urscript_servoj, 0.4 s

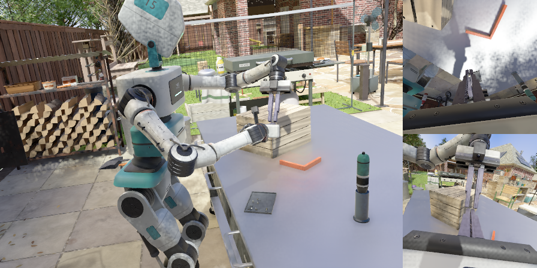R joints 52 38 -65 95 -54 27 -66, 527 48 966, 25 95 -17, 97 -26 0, 2. L joints 79 24 -58 71 -81 96 122, 529 56 994, -13 -50 -85, 97 -26 0, 12. Torso joints 334. Base. Camera 546 -1351 1380, -22 93 -29, 97 20 -11
servoj([0.9104, 0.6625, -1.1388, 1.6666, -0.9509, 0.4725, -1.1514]) # right
rq_move(252) # right
servoj([1.3739, 0.4250, -1.0199, 1.2419, -1.4196, 1.6715, 2.1329]) # left
rq_move(231) # left
set_torso([0.334])
set_base([0.000, 0.000, 0.0000])

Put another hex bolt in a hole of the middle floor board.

rq_move(254) # right
servoj([1.3723, 0.4242, -1.0206, 1.2453, -1.4210, 1.6681, 2.1357]) # left
rq_move(255) # left
set_base([0.000, 0.000, 0.0002])
